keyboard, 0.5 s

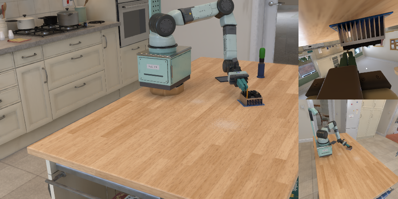R 452 561 1675, 11 25 -96, 99 0 11, 6. Camera 642, -1 34 94, 100 4 0

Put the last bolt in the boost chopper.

> a1 f12 w1 x6
